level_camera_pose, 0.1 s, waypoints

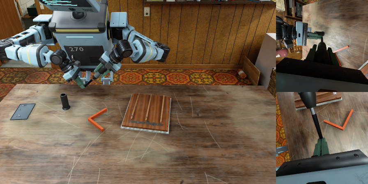R -323 672 1047, 51 86 -5, -10 1 -99, 1. L -216 578 1035, -70 71 7, 71 70 -8, 36. Base. Camera 1587, 0 56 83, 100 0 0
R419668512551586495490501401001 L446645509430571507571570492036 B500500500

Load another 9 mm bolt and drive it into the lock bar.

R419668512551586495490500401000 L446645509430571508571570492000
